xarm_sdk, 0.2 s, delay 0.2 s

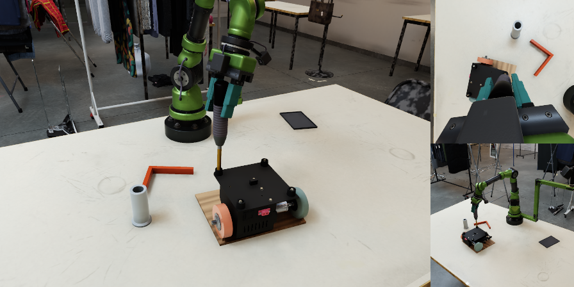R 408 -100 267, 10 -33 -94, -96 -29 0, 38. Camera 999 -427 557, -77 42 -49, 47 88 2
arm.set_servo_cartesian([408.1, -99.6, 267.4, -179.7, -20.1, -73.2])
arm.set_gripper_position(347)

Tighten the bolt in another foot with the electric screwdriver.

arm.set_servo_cartesian([407.6, -99.7, 263.7, -180.0, -20.2, -73.2])
arm.set_gripper_position(257)
